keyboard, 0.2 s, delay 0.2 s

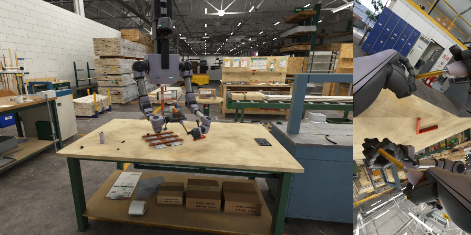R 68 353 1399, 83 -49 -27, 49 39 78, 0, tips 36 62 104, 21 36 69, 5 35 70, -10 31 65, -25 29 63. L 79 486 1354, -91 18 -37, -30 32 90, 0, tips 16 -41 108, 21 -52 109, 5 -44 67, -12 -41 59, -27 -39 54. Base. Camera 1384, 0 26 97, 100 0 0

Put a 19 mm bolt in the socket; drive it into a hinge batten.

L> d1
